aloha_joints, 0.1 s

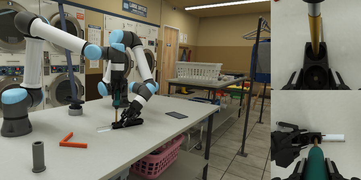R joints 35 8 103 111 90 53, 412 -10 961, -1 0 -100, -32 -95 0, 32. L joints 11 23 128 143 45 79, 427 37 793, -22 -67 -71, -95 32 -1, 45. Camera 1199 -854 1196, -60 78 -17, 79 62 4
[0.200, 0.393, 2.226, 2.488, 0.794, 1.387, 0.53, 0.607, 0.139, 1.802, 1.937, 1.563, 0.933, 0.37]

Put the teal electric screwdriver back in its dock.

[0.200, 0.393, 2.226, 2.489, 0.793, 1.388, 0.49, 0.607, 0.117, 1.746, 1.857, 1.564, 0.933, 0.26]
